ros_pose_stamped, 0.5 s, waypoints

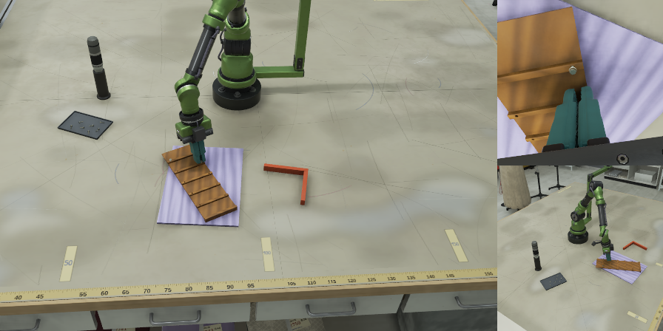R 351 -132 32, 20 11 -97, -43 90 2, 6. Camera 1506 -97 1079, -73 7 -68, 8 100 2
pose: {position: {x: 0.3507, y: -0.1325, z: 0.0315}, orientation: {x: -0.218, y: 0.969, z: 0.034, w: 0.109}}
gripper: {position: 0.0061}

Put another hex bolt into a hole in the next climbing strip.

pose: {position: {x: 0.3507, y: -0.1325, z: 0.0315}, orientation: {x: -0.217, y: 0.970, z: 0.033, w: 0.108}}
gripper: {position: 0.0111}
